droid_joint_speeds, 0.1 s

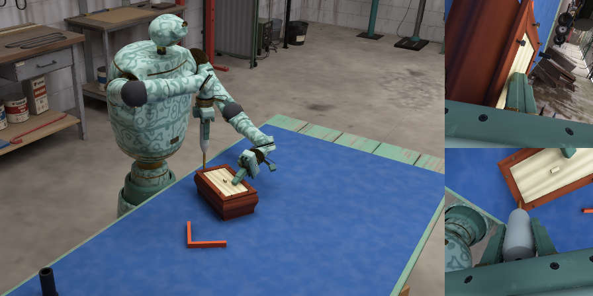R joints 124 38 -102 119 139 -101 60, 418 -138 254, 0 0 -100, 76 -65 0, 37. L joints 63 -8 -41 43 111 -76 -146, 575 -157 106, -8 -91 -40, -3 -40 92, 0. Torso joints 264. Base. Camera 1437 -1563 1087, -49 74 -45, 83 56 2

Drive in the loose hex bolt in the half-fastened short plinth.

[-0.01, -0.04, 0.00, -0.02, -0.01, 0.01, 0.01, 0.76, 0.00, 0.00, 0.00, 0.00, 0.00, 0.00, 0.00, 1.00, 0.000, 0.000, 0.000, 0.00]
